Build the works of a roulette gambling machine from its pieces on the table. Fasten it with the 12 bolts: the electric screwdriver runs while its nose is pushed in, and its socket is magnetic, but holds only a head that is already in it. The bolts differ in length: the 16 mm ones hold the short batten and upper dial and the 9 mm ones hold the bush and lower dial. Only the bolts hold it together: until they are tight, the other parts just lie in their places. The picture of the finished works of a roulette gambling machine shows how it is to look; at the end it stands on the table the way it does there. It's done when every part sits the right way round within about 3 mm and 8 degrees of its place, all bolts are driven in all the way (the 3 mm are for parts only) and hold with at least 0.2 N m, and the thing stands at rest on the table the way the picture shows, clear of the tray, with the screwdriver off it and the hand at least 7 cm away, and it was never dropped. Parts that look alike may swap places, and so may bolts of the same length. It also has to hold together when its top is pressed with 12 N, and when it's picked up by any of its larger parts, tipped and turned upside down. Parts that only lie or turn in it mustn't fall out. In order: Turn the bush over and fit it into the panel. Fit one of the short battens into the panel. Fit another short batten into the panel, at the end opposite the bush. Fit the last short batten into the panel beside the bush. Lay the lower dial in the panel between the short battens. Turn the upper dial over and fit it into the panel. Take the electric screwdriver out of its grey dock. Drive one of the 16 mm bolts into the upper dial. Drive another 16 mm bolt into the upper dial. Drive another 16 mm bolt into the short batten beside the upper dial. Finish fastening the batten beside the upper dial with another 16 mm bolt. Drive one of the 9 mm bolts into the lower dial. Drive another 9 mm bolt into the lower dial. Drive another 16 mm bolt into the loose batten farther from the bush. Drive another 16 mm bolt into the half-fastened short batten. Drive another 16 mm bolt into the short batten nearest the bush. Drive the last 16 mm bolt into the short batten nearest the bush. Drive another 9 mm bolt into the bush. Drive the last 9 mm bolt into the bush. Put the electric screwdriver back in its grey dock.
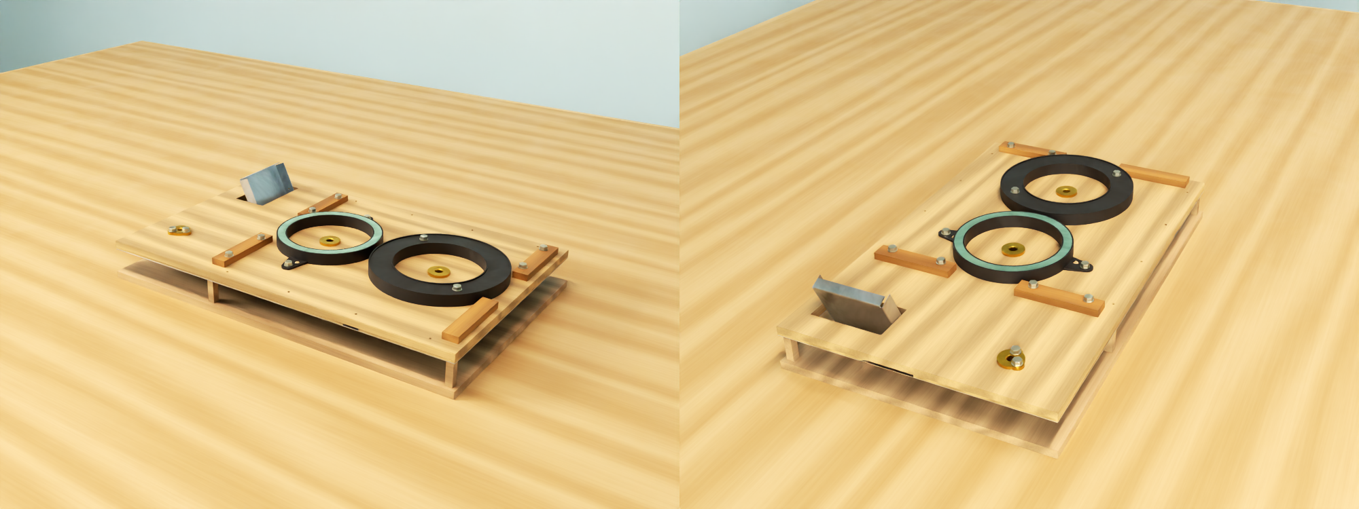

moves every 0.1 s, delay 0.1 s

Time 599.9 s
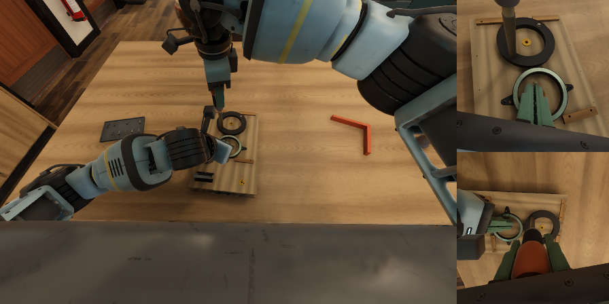C559 R496576336504600508484493598036e563533301 L499610323533575557586500450002e409591279

R497502504497500498500
R497502504496500498500
R498502505495500499500
R499502505495500499500
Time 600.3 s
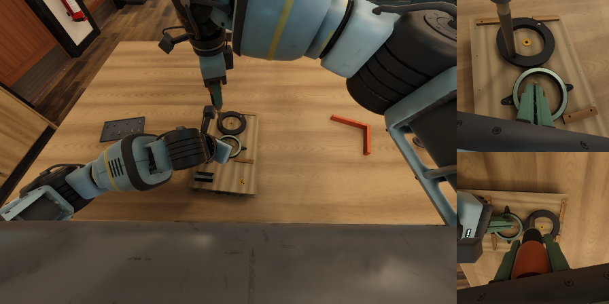C559 R495576338507600504484497599037e558532301 L499610323533575557586500450002e408591279

R499503503
R499502502
hold
hold
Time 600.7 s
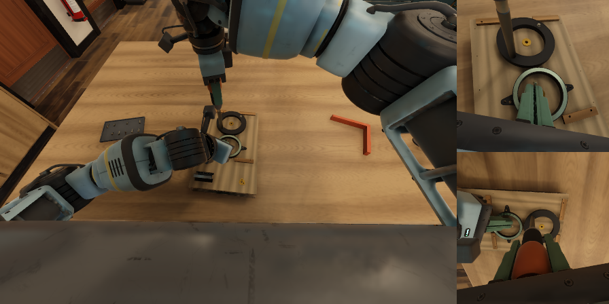C559 R490575339508600503485498599037e552531301 L494609323534575557586500449002e403590280

hold
hold
hold
hold
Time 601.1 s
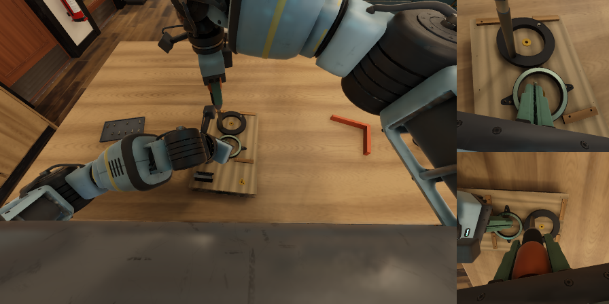C559 R490575339508600503485498599036e552531301 L494609323534575557586500449002e403590280

hold
hold
hold
hold
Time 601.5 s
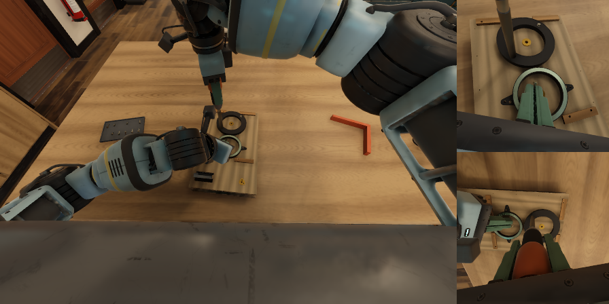C559 R490575339509600503485498599037e552531301 L494609323534575556586500449002e403590280

hold
hold
hold
hold
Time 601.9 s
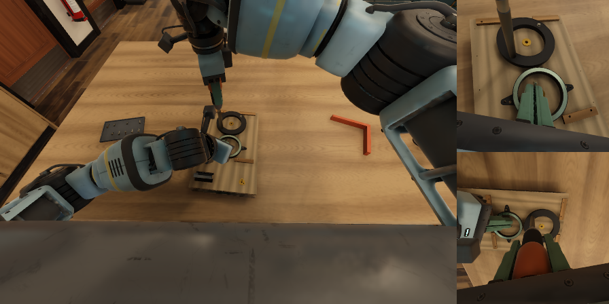C559 R490575339509600503485498599037e552531301 L494609323534575557586500449002e403590280

hold
R499502501497499502500
R499502501498493501500
R499502500497488501500
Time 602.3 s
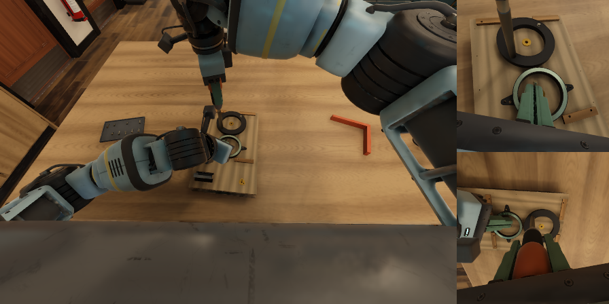C559 R490575339509600504480498598037e552531301 L494609323534575556586500449002e403590280

R500502500497487501500
R500502500497486501500
R500502500497486501500
R500501500497486501500
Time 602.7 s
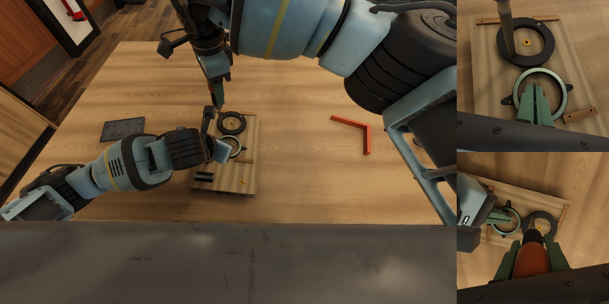C559 R495576338508600505460499591037e559532301 L499610323533575557586500450002e408591279

R500502499498486500500
R500502499498489500500
R500502500497494500500
hold
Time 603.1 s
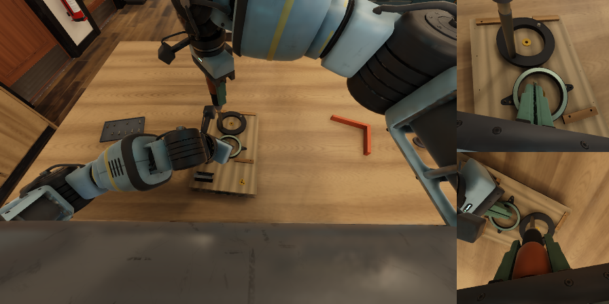C559 R495576338507600506445499584037e559532301 L499610323533575557586500450002e409591279

hold
hold
hold
hold
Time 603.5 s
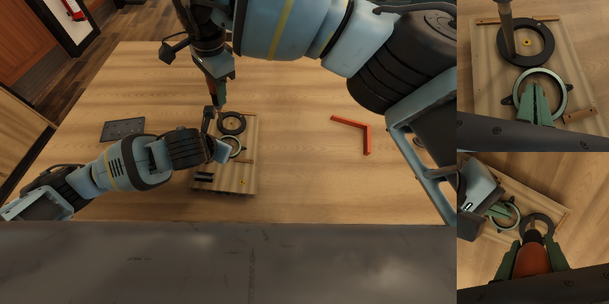C559 R495576338507600506445499584037e559532301 L499610323533575557586500450002e409591279

hold
hold
hold
hold
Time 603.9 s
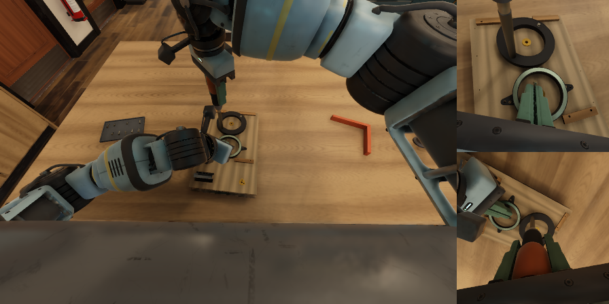C559 R495576338507600506445499584037e559532301 L499610323533575557586500450002e409591279

hold
hold
hold
hold
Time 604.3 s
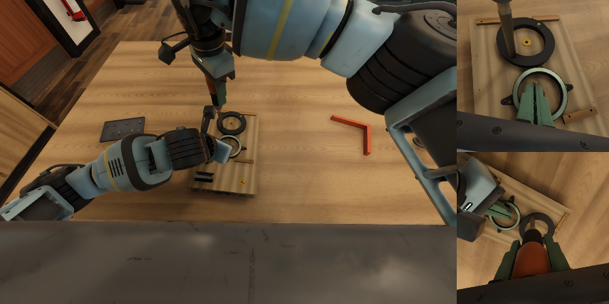C559 R495576338507600506445499584037e559532301 L499610323533575557586500450002e409591279

hold
hold
hold
hold
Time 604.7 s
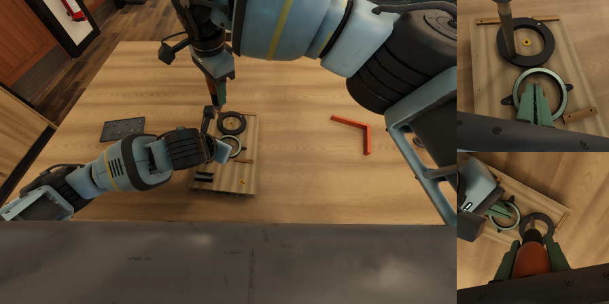C559 R495576338507600506445499584037e559532301 L499610323533575557586500450002e409591278

hold
R500501499
hold
hold
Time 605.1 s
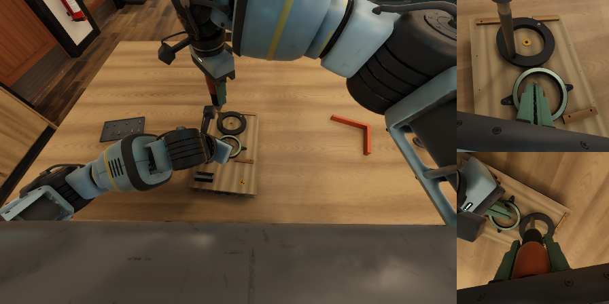C559 R495576338507600506445499584037e560532301 L499610323533575557586500450002e409591278

hold
hold
R500501500498500501500
hold
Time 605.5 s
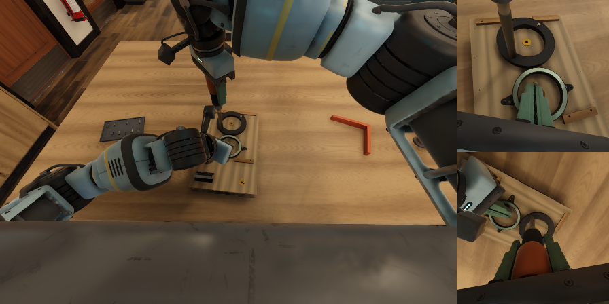C559 R495576338507600506445499584037e560532301 L499610323533575557586500450002e409591278

R500502500
R499501499
hold
hold
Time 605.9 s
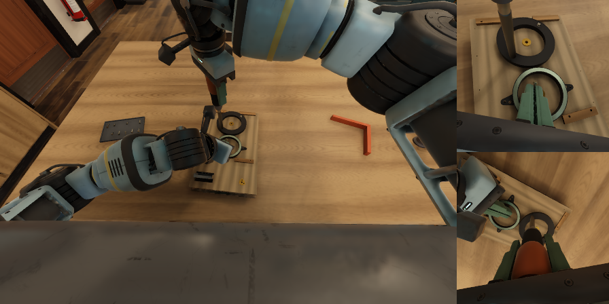C559 R495576338508599507445499584037e560532301 L499610323533575557586500450002e409591279

hold
hold
hold
hold
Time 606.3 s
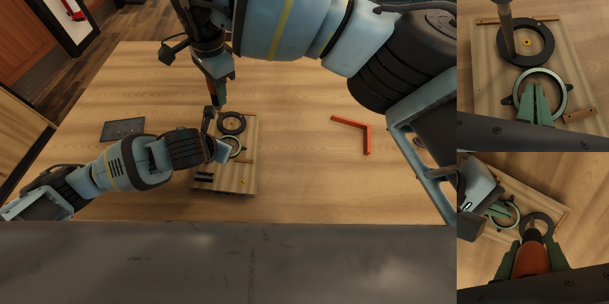C559 R495576338508599506445499584037e560532301 L499610323533575557586500450002e408591278

hold
hold
hold
hold
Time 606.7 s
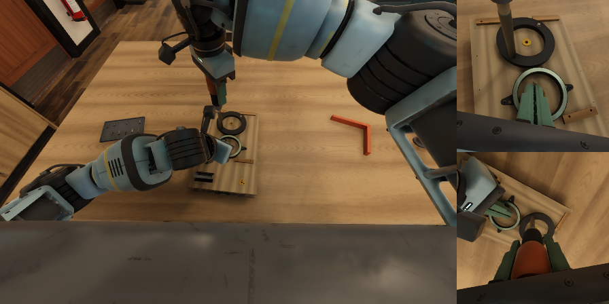C559 R495576338507600506445499584037e560532301 L499610323533575557586500450002e408591278

hold
hold
hold
hold
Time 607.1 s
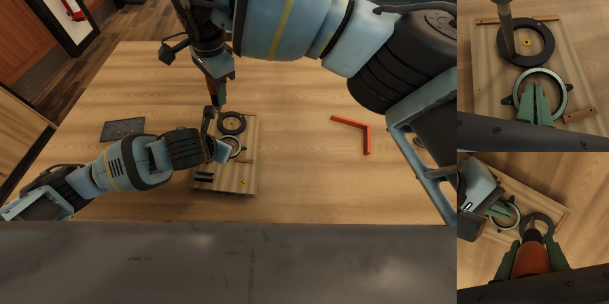C559 R495576337507600506445499584037e560532301 L499610323533575557586500450002e409591278

hold
hold
hold
hold
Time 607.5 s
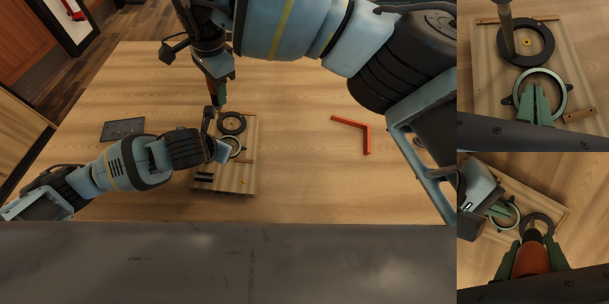C559 R495576337507600506445499584037e560532301 L499610323533575557586500450002e408591278

hold
hold
hold
R500502500
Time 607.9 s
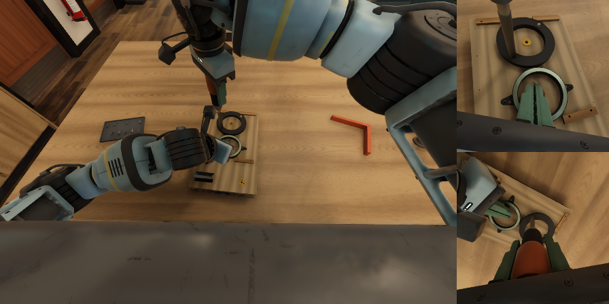C559 R495576338507600506445499584037e560532301 L499610323533575557586500450002e408591278

hold
R500501500
hold
hold
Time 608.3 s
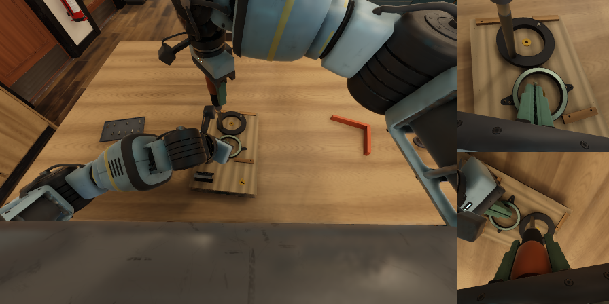C559 R495576338507600506445499584037e560532301 L499610323533575557586500450002e408591278

hold
hold
hold
hold
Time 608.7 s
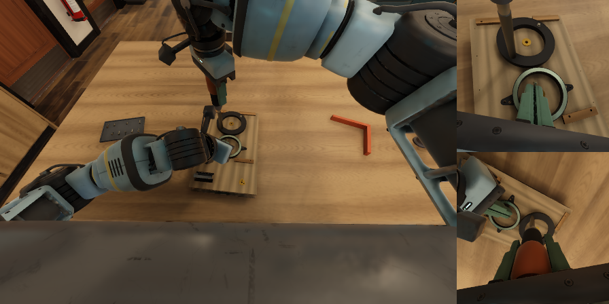C559 R495576338507600506445499584037e560532301 L499610323533575557586500450002e408591278

R499501499498497501500
R500501499497489501500
R500501500497482501500
R500501499498480500500
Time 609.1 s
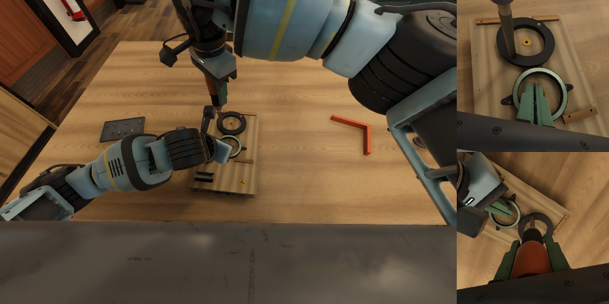C559 R495576337506600507434499575037e561532301 L499610323533575557586500450002e408591278

R500501499498479500500
R501501499498479500500
R501501499498479501500
R501501499497479501500
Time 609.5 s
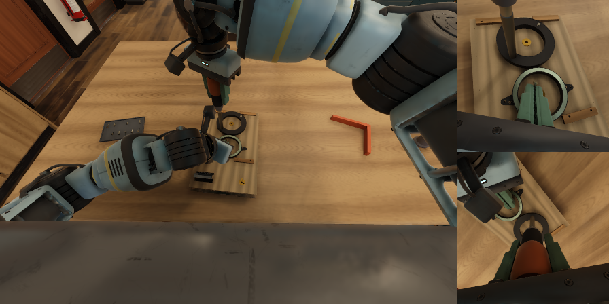C559 R495576337505599509414500551037e563532301 L499610323533575557586500449002e409591278

R501501499498482500500
R501501500498491500500
R501501500
hold
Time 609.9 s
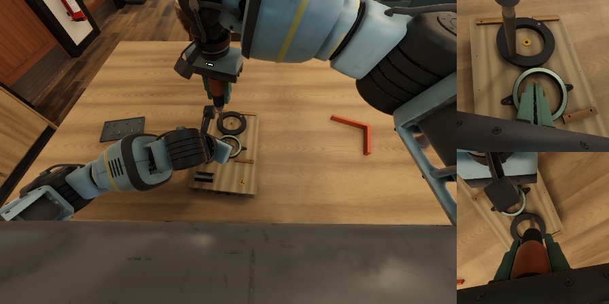C559 R496576337503600509407500536037e564532301 L499610323533575557586500449002e409591278

hold
hold
R500502500
R500501500
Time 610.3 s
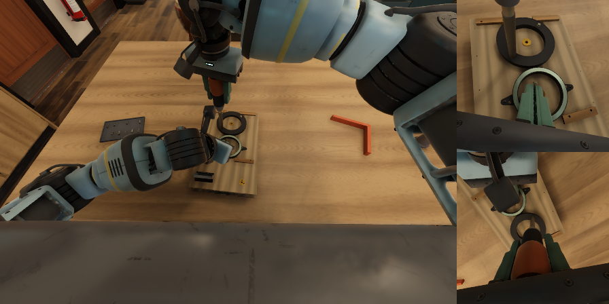C559 R495576337504600509407500536037e563532301 L499610323533575557586500449002e409591278

hold
hold
hold
hold
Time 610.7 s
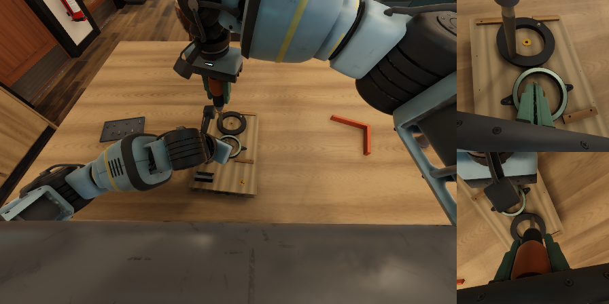C559 R495576337504600509407500536036e563532301 L499610323533575557586500449002e409591278

hold
hold
hold
hold
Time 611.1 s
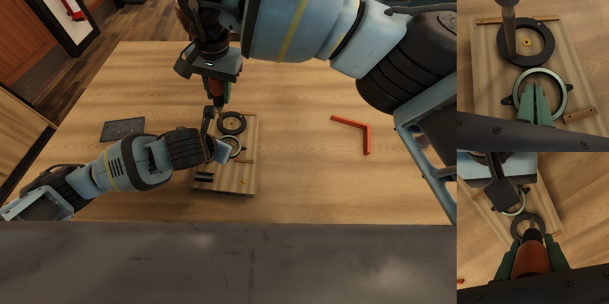C559 R495576337504600509407500536036e563532301 L499610323533575557586500449002e409591278

hold
hold
hold
R501502500499495500500
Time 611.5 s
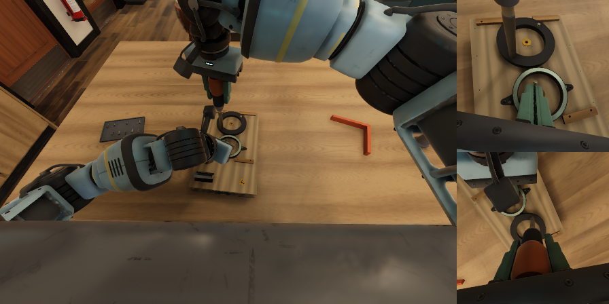C559 R495576337504600509407500536037e563532301 L499610323533575557586500449002e409591278

R502502499498486500500
R502502499499481500500
R502503500498480500500
R502503500498479500500
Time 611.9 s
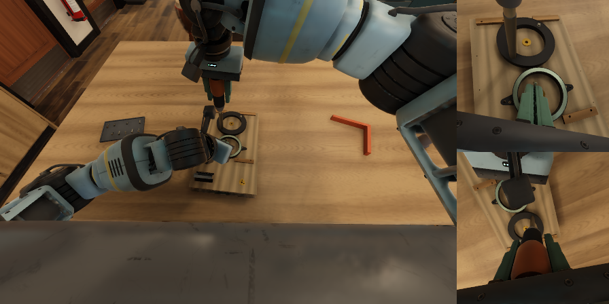C559 R496576337502600509401501512036e565532301 L499610323533575557586500449002e409591278

R502503501499479500500
R502502501498479501500
R502502501499479501500
R502502501499484501500
